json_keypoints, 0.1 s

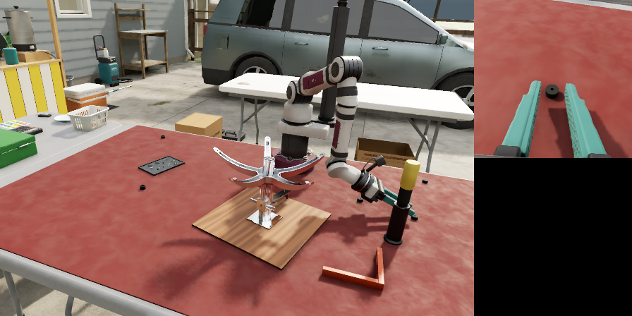R 226 397 33, -9 90 -42, 100 10 0, 29. Camera 1217 218 557, -86 -32 -40, -36 93 3
{"arm": {"points": [236.7, 288.5, 83.1, 201.6, 394.3, 32.6, 250.3, 399.1, 32.5]}}

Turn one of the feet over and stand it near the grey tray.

{"arm": {"points": [235.0, 301.3, 78.0, 200.0, 407.2, 27.5, 248.8, 412.0, 27.4]}}
